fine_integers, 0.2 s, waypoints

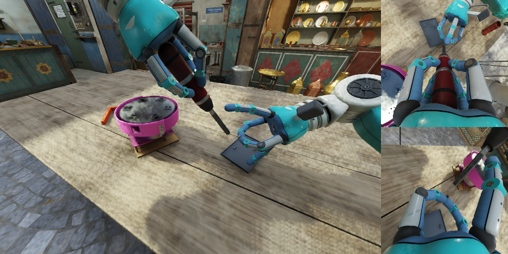R 396 -73 117, -11 88 -46, 99 8 -8, 0, tips 0 -4 110, 86 0 116, 0 4 111, -86 0 116. L 384 37 242, 6 -60 -80, -25 -78 57, 23, tips 0 19 122, 20 0 122, 0 -18 122, -17 0 123. Base. Head 7 37. Camera 163 11 317, 80 10 -60, 13 -99 0
39606,-7343,11668,-15029,-15535,-8257,0,0,-441,11038,8635,0,11574,0,428,11051,-8593,0,11595,38377,3725,24164,24888,-2933,1835,2305,0,1862,12217,1964,0,12228,0,-1783,12201,-1657,0,12252,0,0,0,1257,6401

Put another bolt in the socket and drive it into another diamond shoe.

39592,-7351,11668,-15034,-15550,-8251,43,0,-137,10845,8515,0,11658,0,-72,10758,-8582,0,11662,38461,2755,24298,24895,-2909,1870,773,200,-370,10827,-1606,-300,9543,900,1622,9795,1070,-300,10443,-91,-5,2,1239,6403
